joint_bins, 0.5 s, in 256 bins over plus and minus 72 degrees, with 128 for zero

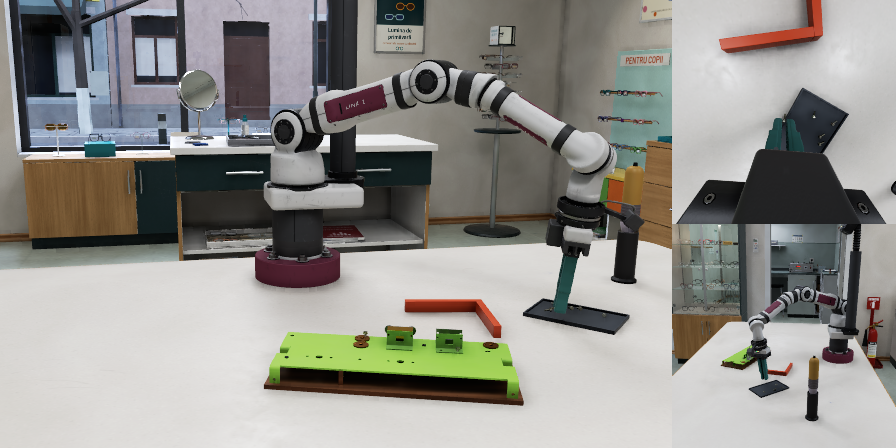R joints -44 66 52 -20 82 134, 364 366 36, -13 -5 -99, -90 43 10, 6. Camera 1318 -231 385, -95 22 -20, 23 97 1

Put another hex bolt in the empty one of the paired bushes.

162 121 141 149 142 60 0
